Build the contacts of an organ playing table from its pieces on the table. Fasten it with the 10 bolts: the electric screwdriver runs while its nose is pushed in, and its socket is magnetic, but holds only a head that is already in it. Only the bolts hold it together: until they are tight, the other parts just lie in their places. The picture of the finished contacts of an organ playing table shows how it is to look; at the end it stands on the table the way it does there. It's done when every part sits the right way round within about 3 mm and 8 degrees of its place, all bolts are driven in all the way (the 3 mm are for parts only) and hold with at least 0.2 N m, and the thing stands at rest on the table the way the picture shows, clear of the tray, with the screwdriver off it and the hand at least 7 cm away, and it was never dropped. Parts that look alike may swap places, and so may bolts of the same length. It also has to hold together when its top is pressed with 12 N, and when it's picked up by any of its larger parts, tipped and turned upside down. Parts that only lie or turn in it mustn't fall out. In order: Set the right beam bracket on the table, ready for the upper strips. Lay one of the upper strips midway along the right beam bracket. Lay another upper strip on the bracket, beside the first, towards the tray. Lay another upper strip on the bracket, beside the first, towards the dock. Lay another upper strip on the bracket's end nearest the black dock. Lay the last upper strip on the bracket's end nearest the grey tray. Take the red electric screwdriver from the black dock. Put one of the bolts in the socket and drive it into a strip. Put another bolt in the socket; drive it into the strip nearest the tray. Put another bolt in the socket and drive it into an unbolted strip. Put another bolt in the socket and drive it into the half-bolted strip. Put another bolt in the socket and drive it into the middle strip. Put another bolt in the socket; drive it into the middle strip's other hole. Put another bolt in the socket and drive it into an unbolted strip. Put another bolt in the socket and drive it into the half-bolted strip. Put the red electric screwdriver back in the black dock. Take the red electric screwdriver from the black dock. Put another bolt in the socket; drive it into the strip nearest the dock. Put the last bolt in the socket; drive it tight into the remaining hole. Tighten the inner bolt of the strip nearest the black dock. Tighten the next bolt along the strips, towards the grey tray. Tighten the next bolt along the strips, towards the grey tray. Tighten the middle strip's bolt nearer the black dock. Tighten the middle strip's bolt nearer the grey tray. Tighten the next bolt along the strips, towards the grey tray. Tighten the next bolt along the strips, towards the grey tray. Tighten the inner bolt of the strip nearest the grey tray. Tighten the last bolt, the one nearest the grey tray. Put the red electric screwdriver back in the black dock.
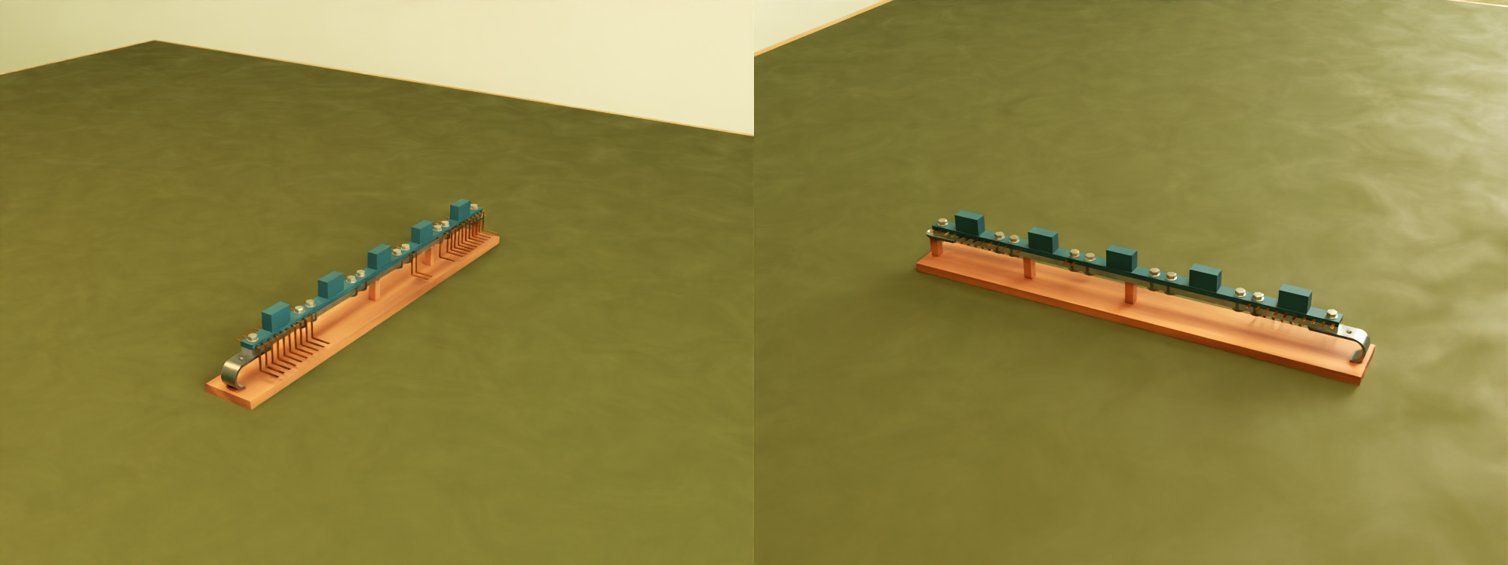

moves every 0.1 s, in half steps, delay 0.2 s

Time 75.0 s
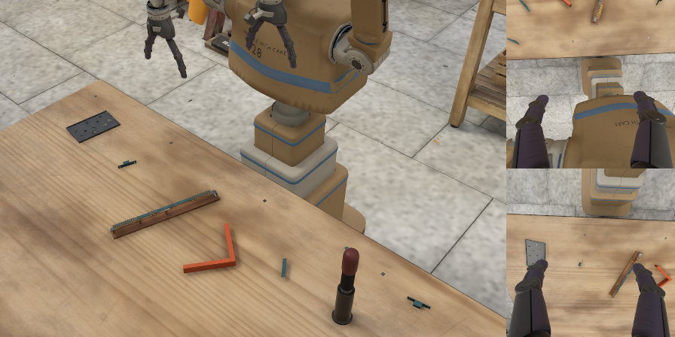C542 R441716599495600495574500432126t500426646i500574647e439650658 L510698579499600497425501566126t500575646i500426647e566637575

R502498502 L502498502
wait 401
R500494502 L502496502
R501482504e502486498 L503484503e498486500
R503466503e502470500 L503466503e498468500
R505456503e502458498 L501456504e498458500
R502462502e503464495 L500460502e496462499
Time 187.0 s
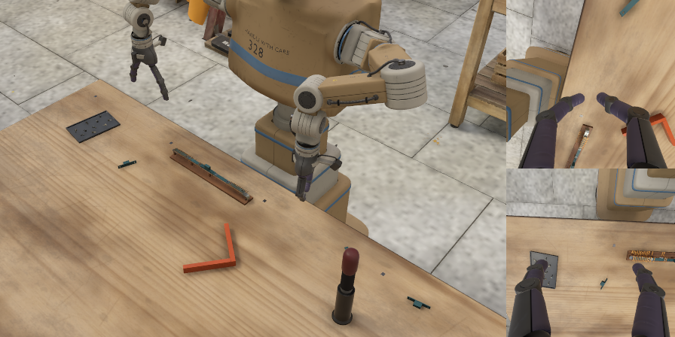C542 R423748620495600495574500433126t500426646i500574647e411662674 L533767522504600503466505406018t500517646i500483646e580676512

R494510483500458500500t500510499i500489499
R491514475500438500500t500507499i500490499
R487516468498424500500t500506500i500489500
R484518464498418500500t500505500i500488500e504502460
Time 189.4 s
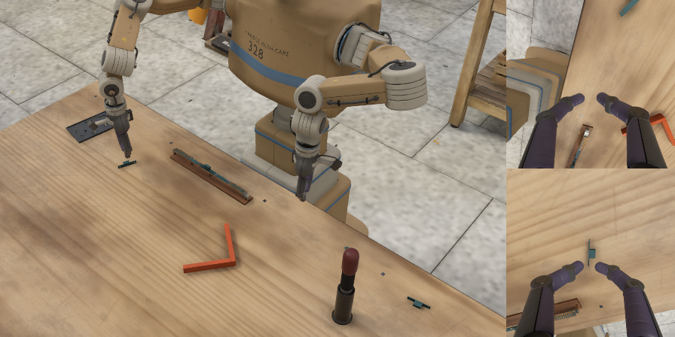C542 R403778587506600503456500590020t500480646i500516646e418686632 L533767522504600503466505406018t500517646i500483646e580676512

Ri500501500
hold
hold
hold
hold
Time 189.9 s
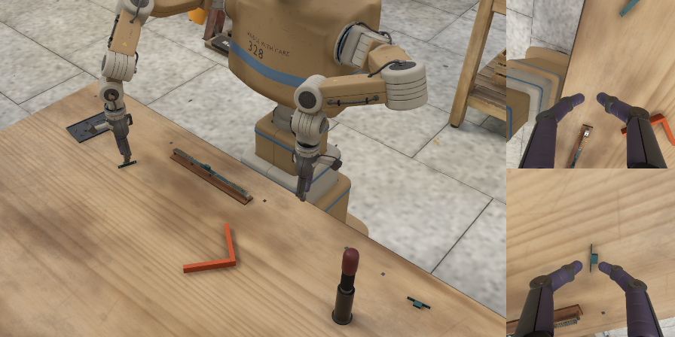C542 R402780586505600502456500590024t500479646i500520647e418688630 L533767522504600503466505406018t500517646i500483646e580676512

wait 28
R497500505
R488506511
R479512517e496522499
R473516518
R473518518e496530501
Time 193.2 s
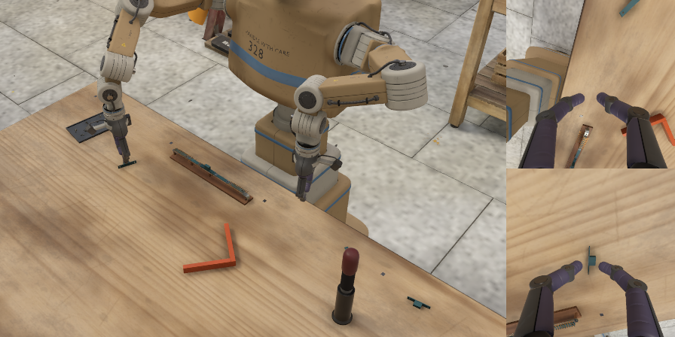C542 R401781587505600503455500590024t500479646i500520647e418688631 L533767522504600503466505406018t500517646i500483646e580676512

R484520514
R495510505
R502504500
R505502497
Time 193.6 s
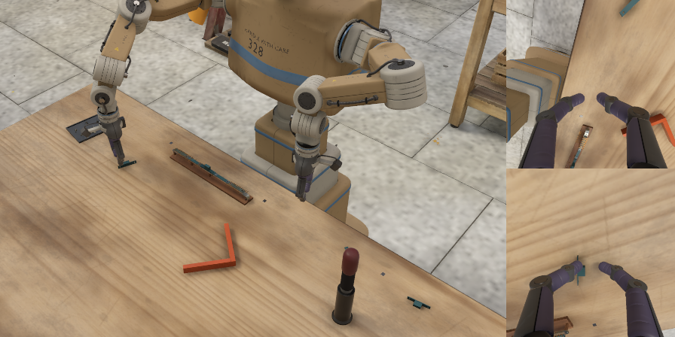C542 R396785589506600503456500590024t500479646i500520647e416693632 L533767522504600503466505406018t500517646i500483646e580675512

R507502494
R509504492
R508504490
R510502488
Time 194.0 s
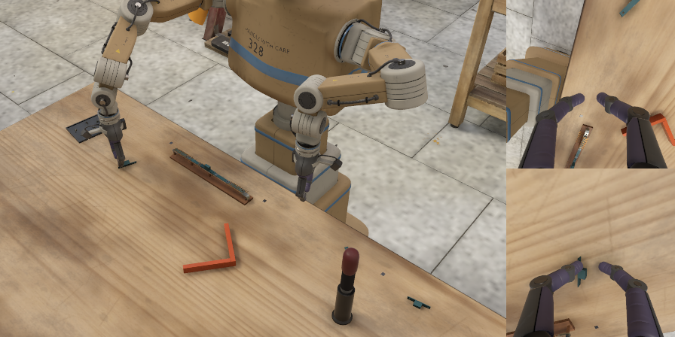C542 R397786588505600502456500590024t500480646i500520647e417694631 L533767522504600503466505406018t500517646i500483646e580675512

R515498483
R517498486
R522498497
R522498510500500500500
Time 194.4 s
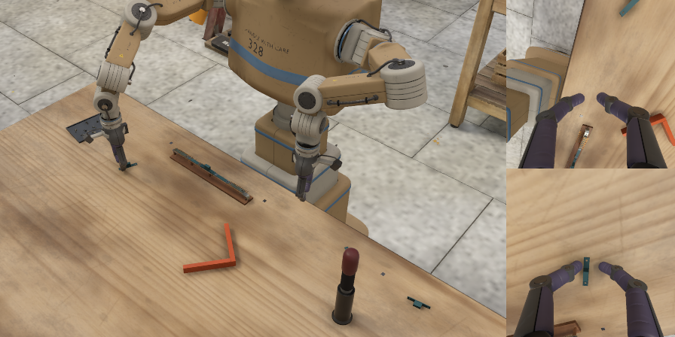C542 R399787584506600503456500590024t500479646i500520647e420696627 L533767522504600503466505406018t500517646i500483646e580675512

R519496512
R515498511
hold
hold
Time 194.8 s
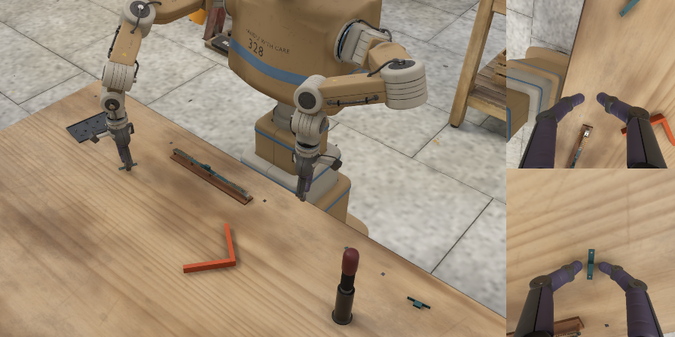C542 R403787585505600503456500590024t500479646i500520647e419695628 L533767522504600503466505406018t500517646i500483646e580675512

hold
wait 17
Rt500505500i500494500
hold
Rt500505500i500494500
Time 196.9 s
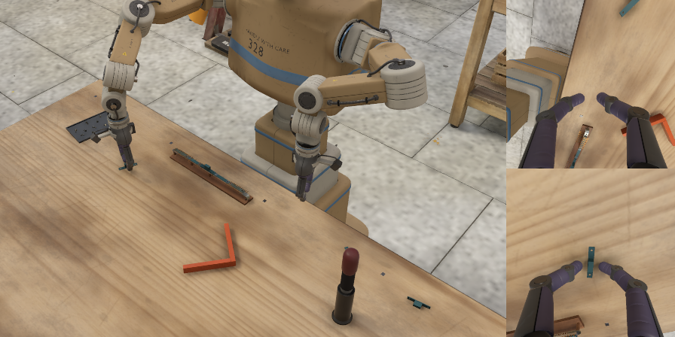C542 R403787585506600503456500590024t500480646i500520647e419695629 L533767522504600503466505406018t500517646i500483646e580675512

Rt500505500i500494500
Rt500505500i500494500
Rt500505500i500494500
Rt500505500i500494500
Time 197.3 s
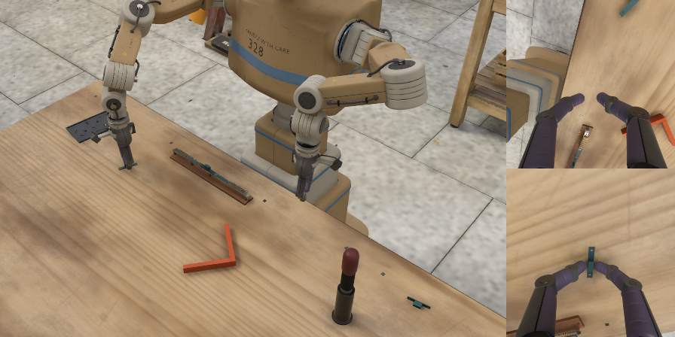C542 R403787585506600503456500590009t500487646i500513647e419695629 L533767522504600503466505406018t500517646i500483646e580675512

Rt500502499i500496498
Rt500505497i500491495
Rt500508496i500487493
Ri500487494
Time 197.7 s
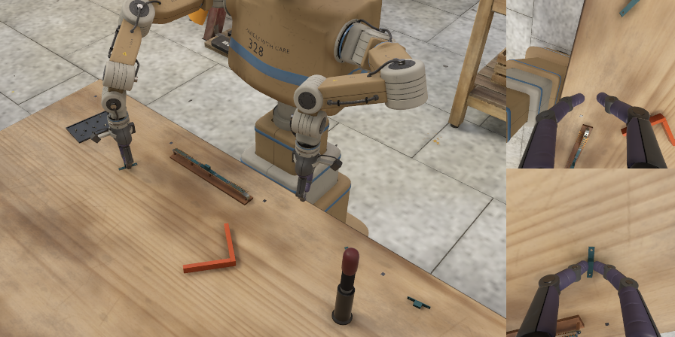C542 R403787585506600503456500590005t500489646i500510647e419695629 L533767522504600503466505406018t500517646i500483646e580675512

Rt500509496
hold
hold
Rt500508497
hold
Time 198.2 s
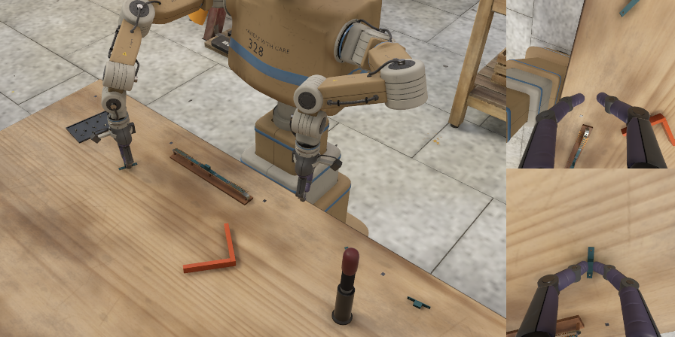C542 R403787585506600503456500590003t500490646i500509646e419695629 L533767522504600503466505406018t500517646i500483646e580675512

hold
hold
hold
hold
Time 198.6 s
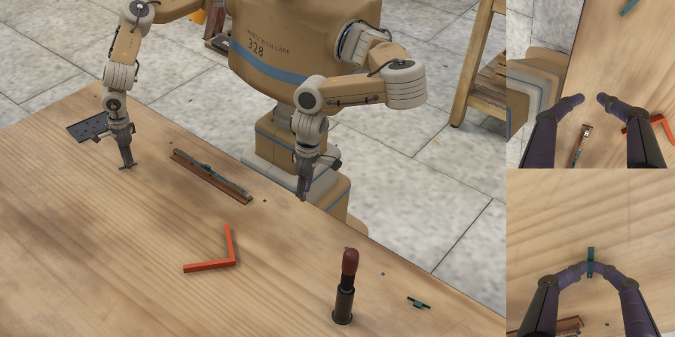C542 R403787585506600503456500590003t500489646i500509646e419695629 L533767522504600503466505406018t500517646i500483646e580675512

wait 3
R501494504
R501486504
R501476504
R503460503
R507444503500502500500
R519442502500514500500
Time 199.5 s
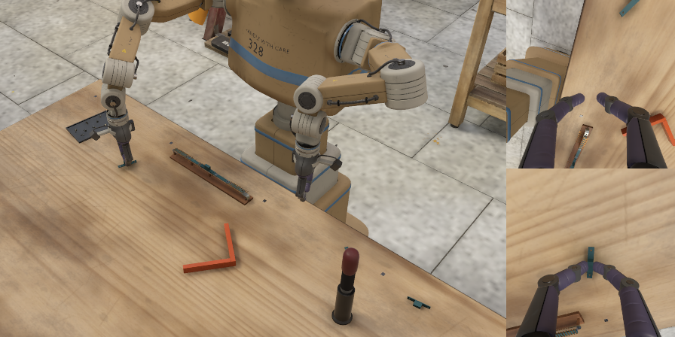C542 R403784585505600503456500590003t500489646i500509646e419693629 L533767522504600503466505406018t500517646i500483646e580675512

R537452500500528500500
R561466499500548500500
R584480499500564500500e507486494
R594490498500572498500e514482487
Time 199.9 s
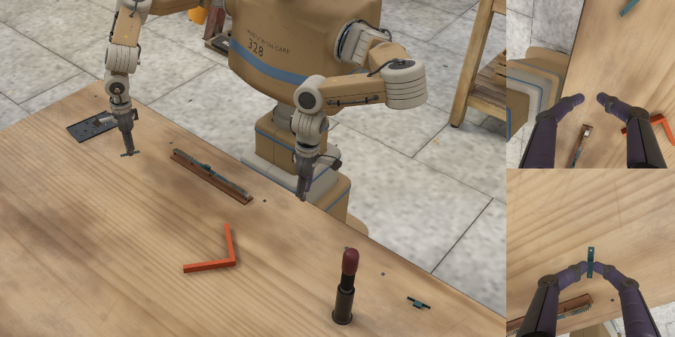C542 R409773585505600501469500595003t500489646i500509646e418687631 L533767522504600503466505406018t500517646i500483646e580675512

R600490499500578498500e519484482
R600490499500580498500e522490477
R600492499500580498500e529490471
R591492497500572498500
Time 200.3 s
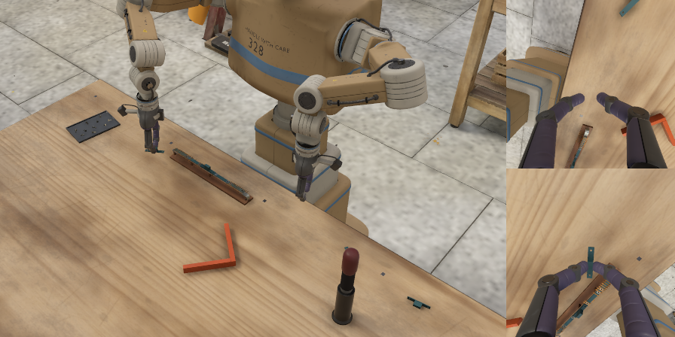C542 R431771584505600497521501598003t500490646i500509646e419683630 L533768522504600504466505406018t500517646i500483646e580675512

R577502498500556498500e529500471
R561512499500538498500
R544522503500520500500e520508479
R529528504
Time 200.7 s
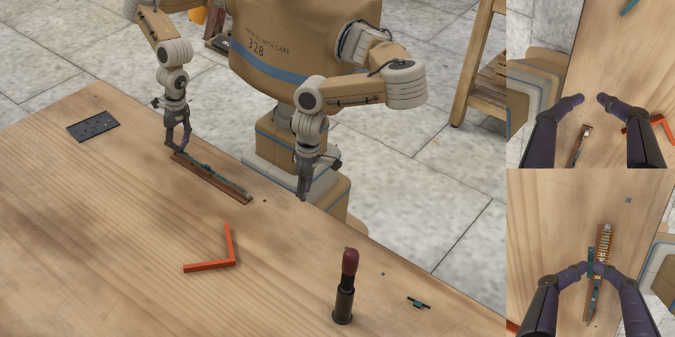C542 R451771581504600494563502578003t500490646i500509646e425682624 L533767522504600503466505406018t500517646i500483646e580675512

R521526502
R516518501500500498500
R511512502
R505504503
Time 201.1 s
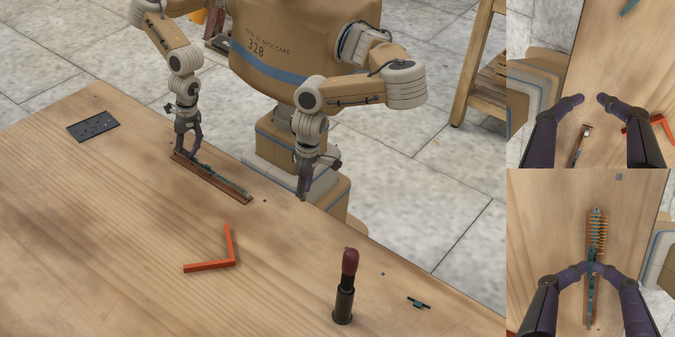C542 R457777581504600494567502574003t500490646i500509646e429684621 L533767522504600503466505406018t500517646i500483646e580675512

Ri500488495
hold
hold
Rt500508496
hold
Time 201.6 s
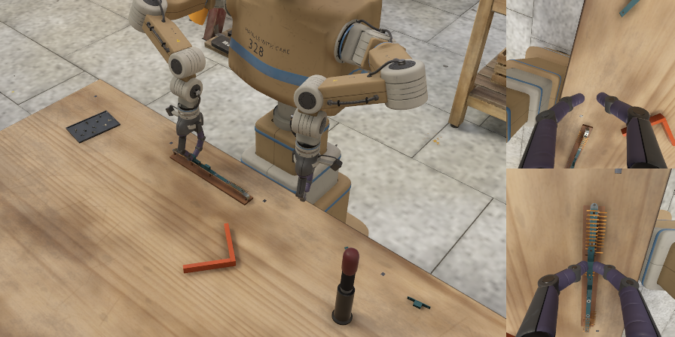C542 R458778581504600494567502574003t500490646i500509646e429686620 L533767522504600503466505406018t500517646i500483646e580675512

hold
hold
hold
hold
hold
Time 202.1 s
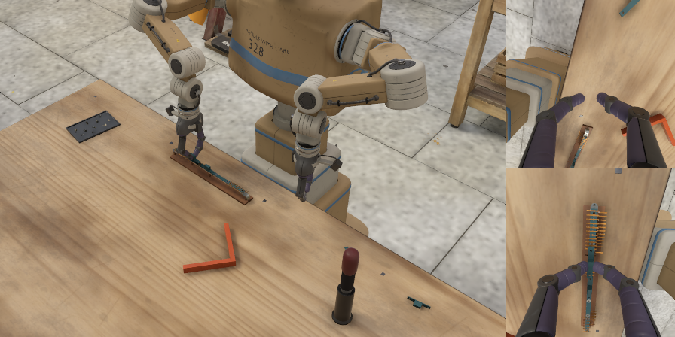C542 R458778581504600494567502574003t500490645i500509646e429686620 L533767522504600503466505406018t500517646i500483646e580675512

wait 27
R501500504
R503502503502500500500
R503504503506500499500
R503506503
R501504504502500498500
R501502504
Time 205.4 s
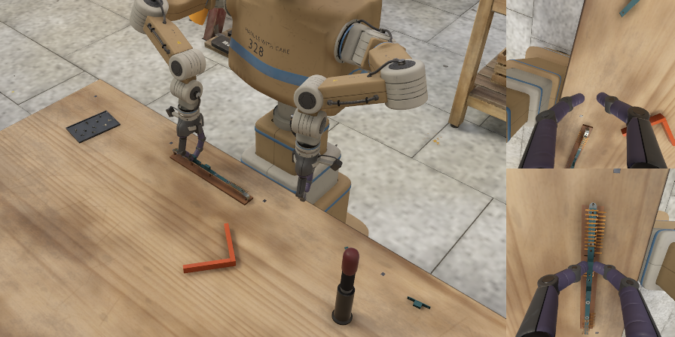C542 R458779581505600497567499574003t500490645i500509646e430686619 L533767522504600503466505406018t500517646i500483646e580675512

R500502502500500500500
R500502502
R501498504
hold
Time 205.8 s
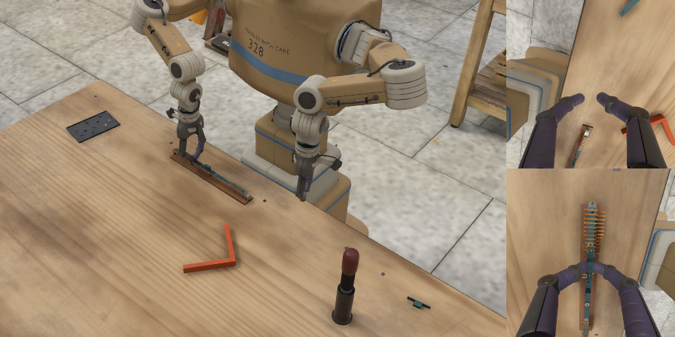C542 R458780581505600497567499574003t500490645i500509646e430687619 L533767522504600503466505406018t500517646i500483646e580675512

hold
hold
hold
hold
hold
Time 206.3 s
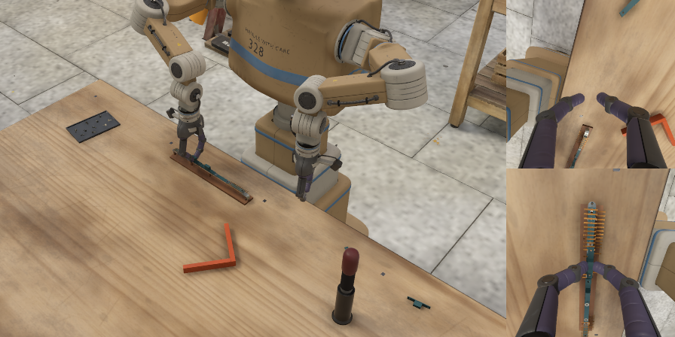C542 R458780581505600497567499574003t500490645i500509646e430687619 L533767522504600503466505406018t500517646i500483646e580675512

R500496502
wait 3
R502498500t500508497
hold
hold
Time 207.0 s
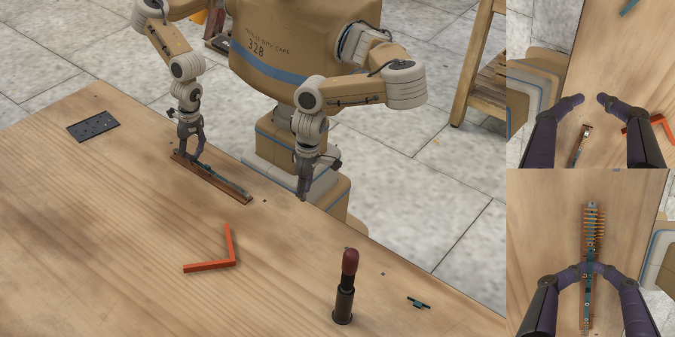C542 R458780581505600497567499574003t500490645i500509646e430687619 L533767522504600503466505406018t500517646i500483646e580675512

R501498504
hold
hold
hold
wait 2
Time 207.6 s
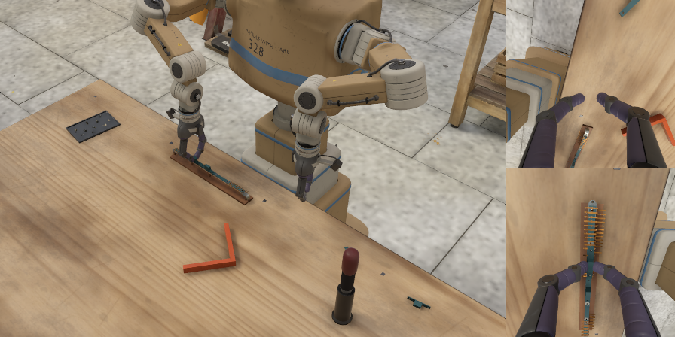C542 R459780581505600497567499574003t500490645i500509646e430687619 L533767522504600503466505406018t500517646i500483646e580675512

hold
hold
hold
hold
hold
hold
hold
hold
hold
hold
hold
hold
hold
hold
hold
hold
hold
hold
hold
hold
hold
hold
hold
hold
hold
R500498502
hold
R500498502
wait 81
Rt500505498i500493497 L504498499500496500500t500503500i500497500
Rt500501500i500499500 L512500489500490500500
Rt500498500i500502500 L525504474498480500500
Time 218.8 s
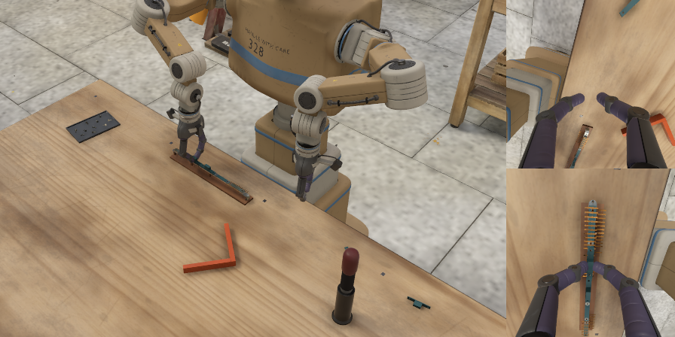C542 R459780580505600497567499574003t500490645i500509646e431687618 L533767522504600503466505406018t500517646i500483646e580675512

Rt500496500i500504500 L540508457498468498500
R500492502t500493500i500507500 L553510442498458498500
R498478502t500494500 L560512434496452499500
R497462505t500497500i500504500 L561512432496450499500
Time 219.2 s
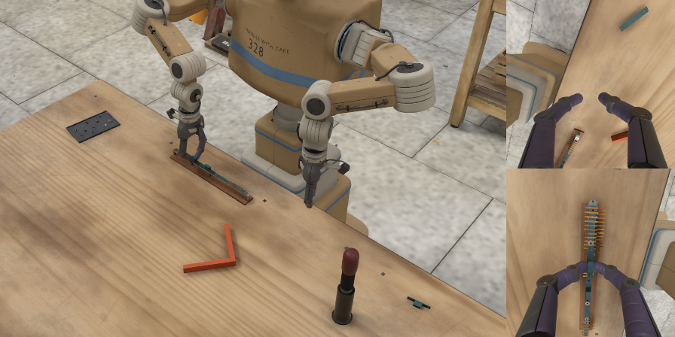C542 R459780580505600497567499574007t500487646i500511647e431687618 L538769517504600503480504402023t500520646i500480647e586677512

R496446509 L561514432496450499500
R486442521 L558518435496454499500e536516507
R470454541e473460536 L548526447496466499500
R452470563e460460553 L536532458498478500500
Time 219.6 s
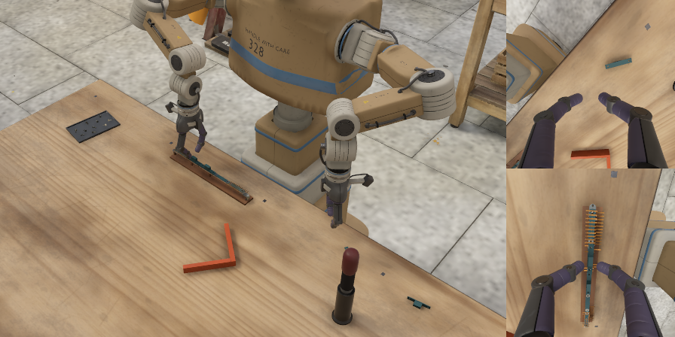C542 R458773581505600497567499574018t500482646i500517647e430683620 L550772502503600503516503401023t500520646i500480647e598682513

R441482576 L528538469498488500500
R439490580 L521536481
R438492583 L512524489
R437492587e454490583 L507514494
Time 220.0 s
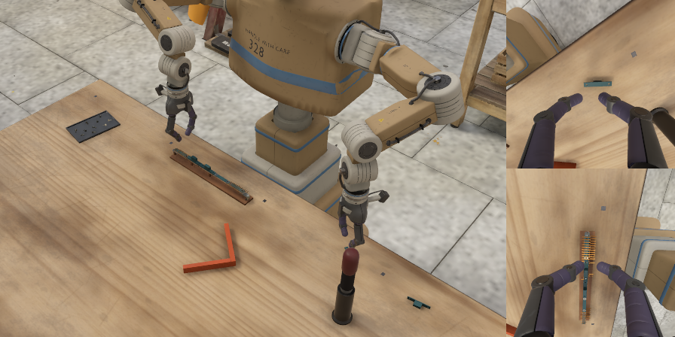C542 R449766592505600497567499574018t500482646i500517647e421675632 L559780493502600503533502406023t500520646i500480647e601686514

R435492589
R437490587
R438492585 L500496502
R448492570
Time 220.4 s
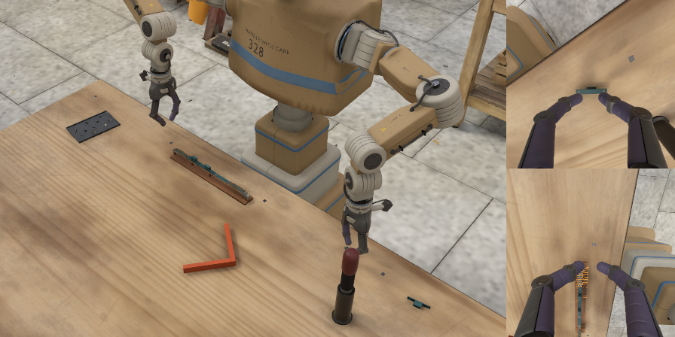C542 R436765609505600496567499574018t500482646i500517647e411673650 L560784490502600503534502406023t500520646i500480647e602688513

R463494549
R480496529
R493498514
R499498506
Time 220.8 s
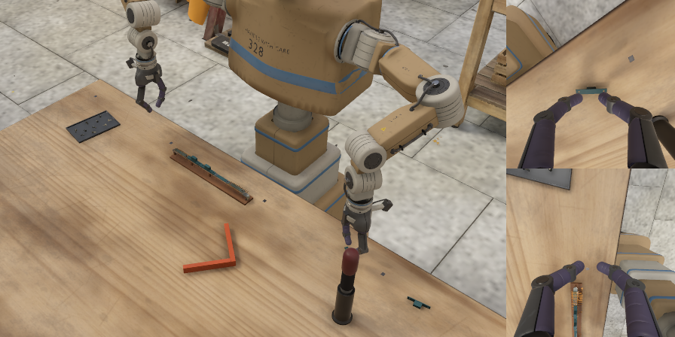C542 R425763623505600497567499575018t500482646i500517647e406674667 L560784491502600502534501406023t500520646i500480647e602688513

hold
R500498502
hold
hold
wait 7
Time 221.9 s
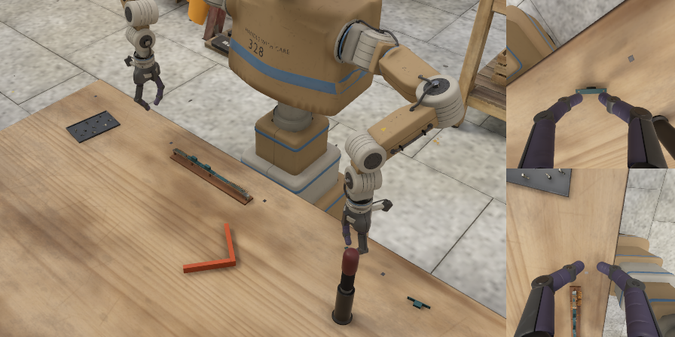C542 R424763625505600497567499574018t500482646i500517647e405675668 L560784490502600502533501406023t500520646i500480647e602688513

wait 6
L500496502500496500500
L500498502500476500500
L500500502500452500500
L500502502500430500500
L500502502500418500500
L500502502500414500500
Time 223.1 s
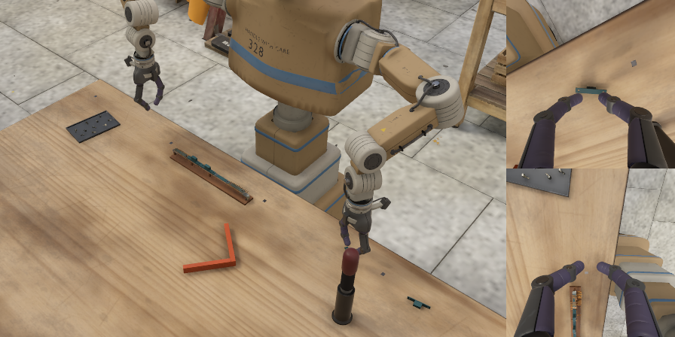C542 R424763625505600497567499574018t500482646i500517647e405675668 L560784490502600503549502413023t500520646i500480647e602689513

L501504504500412500500
L501504504500412500500e493502497
L500502502500414500500
L500502502500412500500
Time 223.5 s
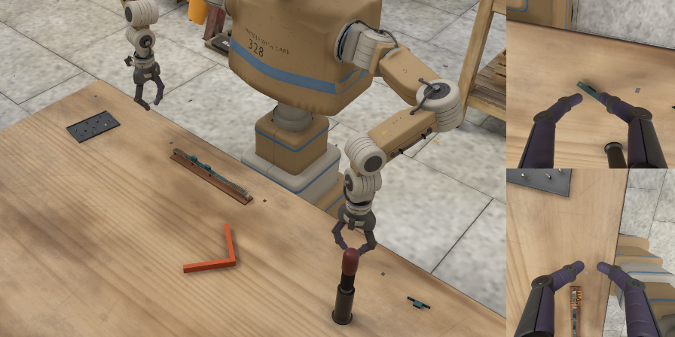C542 R424763625505600497567499574018t500482646i500517647e405675668 L559785491500600504590502457023t500520646i500480647e602691513

L500506502500418500500
L500510502500440500500
L500518502500462500500
L496518499
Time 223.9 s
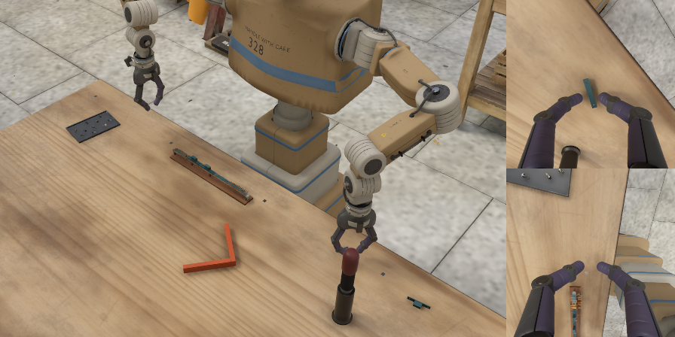C542 R424764625505600497567499574018t500482646i500517647e405674668 L559787491498600503599501517023t500520646i500480647e602692513

L491512498498496500500
L489504498
L488498501500500500500
L488494501
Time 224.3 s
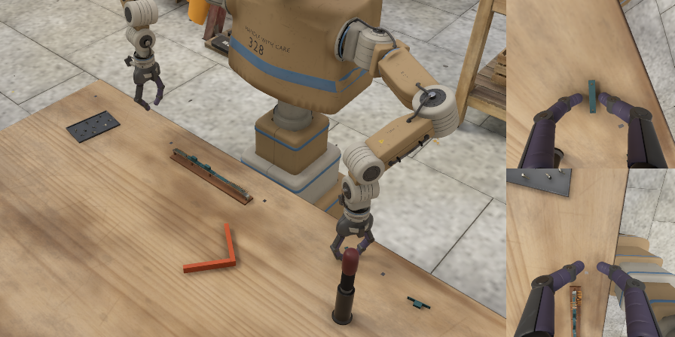C542 R424763625505600497567499574018t500482646i500517647e405674668 L558790490498600503594501533023t500520646i500480647e600694512

L492490500
L498478500
L502468502
L503466503
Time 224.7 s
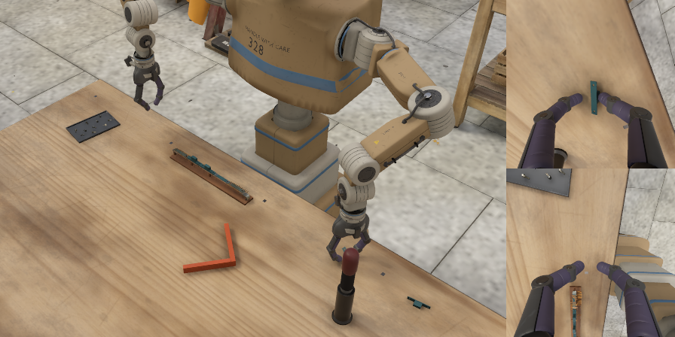C542 R424764625505600497567499574018t500482646i500517647e405674668 L555790490498600503594501533023t500520646i500480647e598694512

L503472505
L503482505
hold
hold
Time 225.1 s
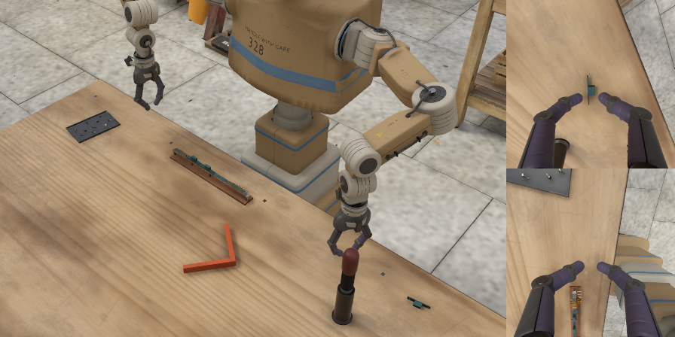C542 R424763625505600497567499574018t500482646i500517647e405674668 L556785490498600503594501533023t500520646i500480647e600692512

hold
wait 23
L504502509
L508508521
L510514529
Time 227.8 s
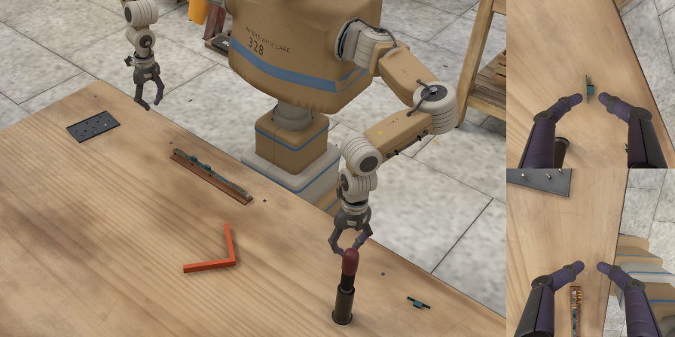C542 R424763625505600497567499574018t500482646i500517647e405674668 L556784490498600503594501533023t500520646i500480647e600691512

L511518530
L508518521
L502514510
L497508503
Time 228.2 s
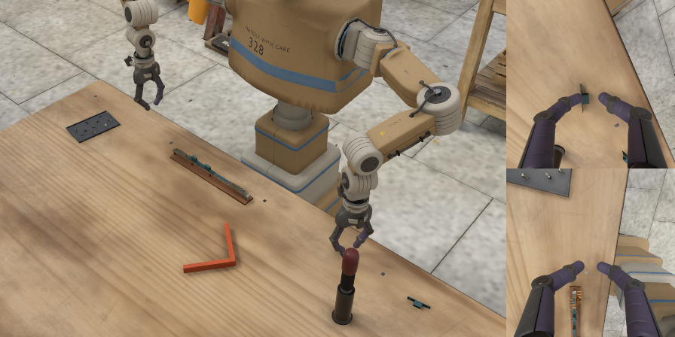C542 R424763625505600497567499574018t500482646i500517647e405674668 L558787494498600503594501533023t500520646i500480647e603693513

L492504500
L489504498i500498501
L487504497
L483502496
